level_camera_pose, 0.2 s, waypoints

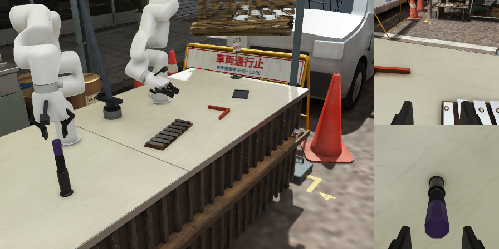R -471 506 1099, 0 100 -2, -99 -1 -16, 54. L -95 594 1743, 84 39 -37, -40 0 -91, 50. Camera 757, -1 41 91, 100 3 0
R382627525500600498401499484054 L476648686584539463460500409050

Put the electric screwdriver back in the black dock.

R382621525499600498401499484054
